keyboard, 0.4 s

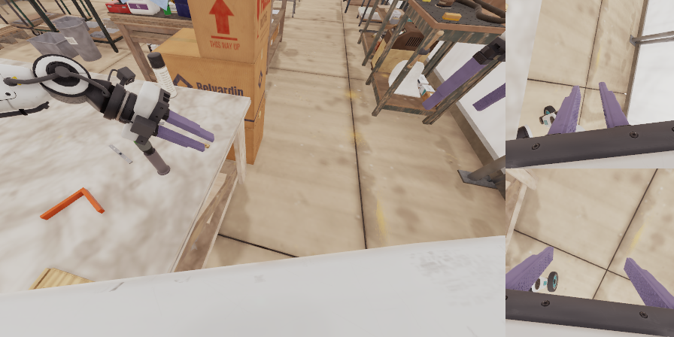R 522 262 382, -3 99 14, 100 3 1, 128. L -129 330 314, 69 71 14, 69 -71 14, 34. Base. Camera 550, 0 82 57, 100 0 0

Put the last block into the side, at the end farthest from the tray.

R> a14 w13 q2 L> a12 s3 q1 B 0 0 13.2
